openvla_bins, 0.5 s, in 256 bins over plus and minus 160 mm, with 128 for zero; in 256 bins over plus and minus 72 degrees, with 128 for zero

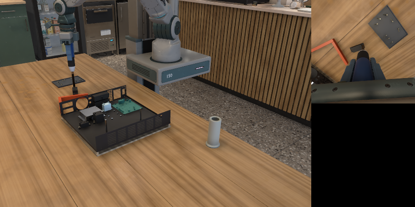R -397 -220 1316, -1 90 43, -1 -43 90, 33. Base. Camera 1304, 0 -90 -43

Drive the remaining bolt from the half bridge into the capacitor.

130 125 128 129 121 124 52 128 128 128
